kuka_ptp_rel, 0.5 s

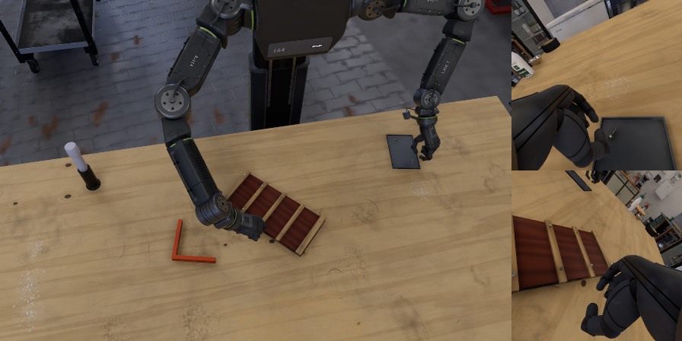R joints 68 41 -94 59 126 -55 -84, 562 -227 78, 0 0 -100, 12 99 0, 12, tips 14 22 90, 14 56 92, 5 36 62, -8 34 55, -18 33 50. L joints 0 86 -55 112 -12 -27 125, 362 395 35, 10 -25 -96, -93 -37 0, 4, tips 14 -27 90, 15 -52 92, 6 -37 62, -8 -34 55, -18 -33 50. Torso joints 772. Base. Camera 1075 -312 1200, -54 10 -84, 18 98 1

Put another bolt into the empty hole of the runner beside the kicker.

L: PTP_REL {A1 0.14, A2 -6.05, A3 -0.40, A4 -4.52, A5 -0.24, A6 -0.24, A7 -3.21}
L: GRIP(4.0)
